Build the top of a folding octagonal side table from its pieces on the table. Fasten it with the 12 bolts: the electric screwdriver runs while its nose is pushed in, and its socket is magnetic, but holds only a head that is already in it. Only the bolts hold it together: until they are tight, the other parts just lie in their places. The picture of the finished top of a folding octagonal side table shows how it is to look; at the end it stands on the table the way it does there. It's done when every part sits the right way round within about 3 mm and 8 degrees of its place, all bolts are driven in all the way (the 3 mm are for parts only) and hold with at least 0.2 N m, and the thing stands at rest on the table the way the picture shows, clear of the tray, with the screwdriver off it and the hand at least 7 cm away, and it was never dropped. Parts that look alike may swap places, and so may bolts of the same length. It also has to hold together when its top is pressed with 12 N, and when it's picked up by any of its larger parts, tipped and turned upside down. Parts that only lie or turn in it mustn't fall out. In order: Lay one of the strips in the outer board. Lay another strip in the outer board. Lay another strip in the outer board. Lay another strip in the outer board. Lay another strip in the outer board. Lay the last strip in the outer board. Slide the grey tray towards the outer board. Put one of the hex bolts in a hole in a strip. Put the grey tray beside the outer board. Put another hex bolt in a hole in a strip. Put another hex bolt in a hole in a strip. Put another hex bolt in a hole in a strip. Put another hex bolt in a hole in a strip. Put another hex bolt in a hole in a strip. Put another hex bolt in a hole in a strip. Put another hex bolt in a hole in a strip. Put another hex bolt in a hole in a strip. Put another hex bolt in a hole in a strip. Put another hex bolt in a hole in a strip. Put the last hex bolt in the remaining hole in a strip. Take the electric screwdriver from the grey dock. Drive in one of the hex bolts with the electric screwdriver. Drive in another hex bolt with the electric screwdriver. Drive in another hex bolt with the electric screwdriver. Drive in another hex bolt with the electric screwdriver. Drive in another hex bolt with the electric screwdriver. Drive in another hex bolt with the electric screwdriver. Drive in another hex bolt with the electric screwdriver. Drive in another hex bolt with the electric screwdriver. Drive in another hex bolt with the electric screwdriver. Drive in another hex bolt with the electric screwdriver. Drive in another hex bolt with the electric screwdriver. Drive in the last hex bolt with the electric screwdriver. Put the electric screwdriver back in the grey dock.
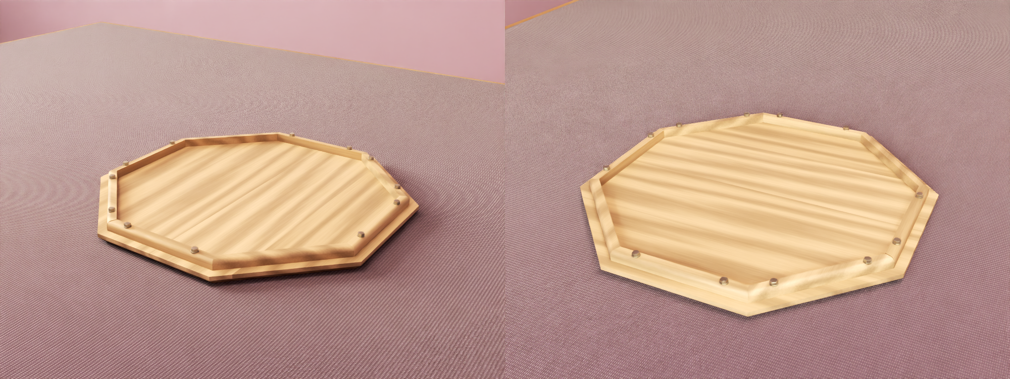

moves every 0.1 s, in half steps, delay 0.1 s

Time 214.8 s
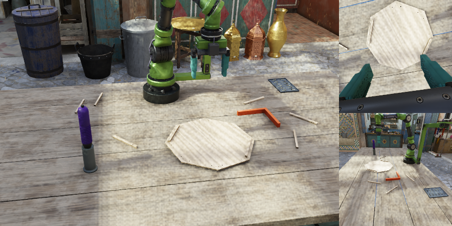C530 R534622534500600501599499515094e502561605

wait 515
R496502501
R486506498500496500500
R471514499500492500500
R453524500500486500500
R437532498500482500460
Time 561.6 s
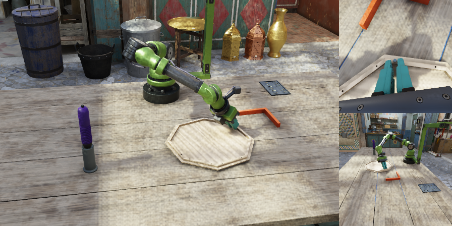C530 R565683554548579538568494427011e470607558

R513460518496496501500
R524460533492490503500
R537470553491484506500e537468506
R548478571487480506540
R554480580485478507540
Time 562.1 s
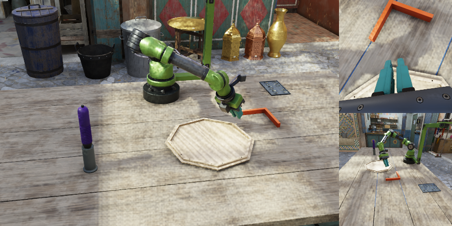C530 R570674562543582537573492432011e475600560

R555482584485476507540
R556486584485476507540e575470514
R556488584485476507538
R555492584485476507500
R552494583485476507500
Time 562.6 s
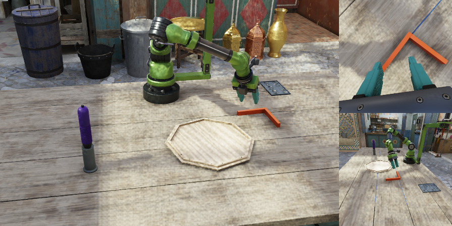C530 R585670584530590533587489451058e495590564

R554496582485476505500
R556500582485476505500e589494534
R556506584485476507500
R556510582485476507500
R558510582485476507500
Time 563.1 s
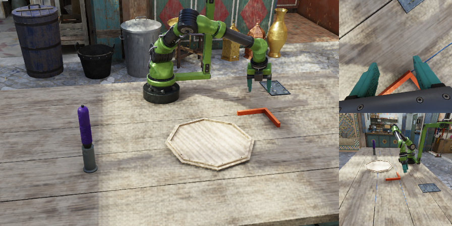C530 R600669607517595525596490474067e520586574

R560512583485476507500e593520558
R558512582485478505500
R556514580483478505500
R558518582483476507500
R558522580485476507500
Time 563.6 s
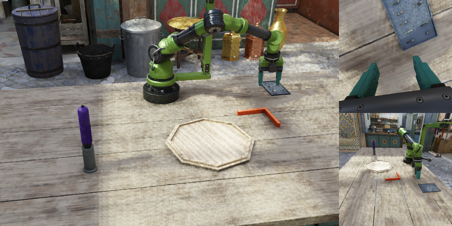C530 R616673629507599512600494497067e545591591

R553522574487478504500e566550580
R545524563488482504500e553554564
R532528543492488501500e540552544
R518530525496492501500
R508526511498496500500e513530504
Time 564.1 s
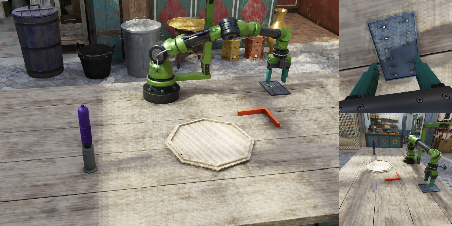C530 R628679647500600501599500516067e561604610

R503520504
R500516498
R500512500e503512491
hold
hold
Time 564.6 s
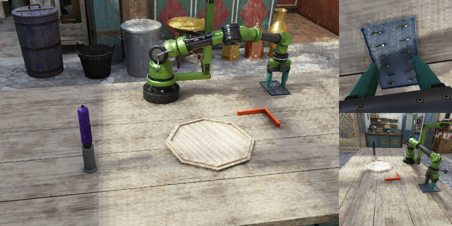C530 R629685648500600500598500518067e563610611

hold
hold
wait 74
R500506500
R498512500e503512493
R498512500
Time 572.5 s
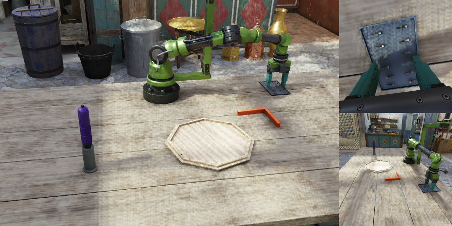C530 R629686648500600500598500518067e563610610

R500510500e503514491
R502508498
R500506498
R500504500
hold
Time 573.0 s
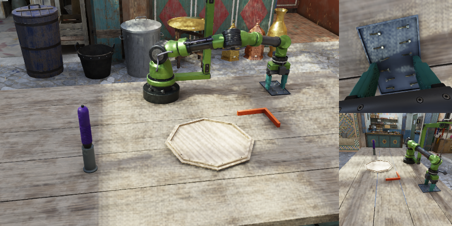C530 R629688648500600500598500518067e564613609

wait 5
R500502502500500500516
hold
R500504500
hold
hold
hold
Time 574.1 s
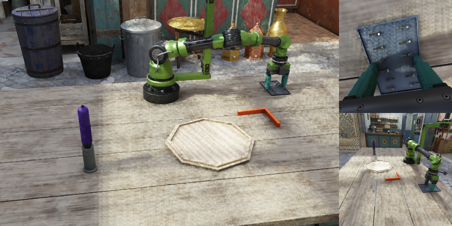C530 R629688648500600500598500517072e564613609

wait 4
R500502500
hold
R500500500
R500496500
R500492500
R500488500
R500484500
R502480500
R502480500
hold
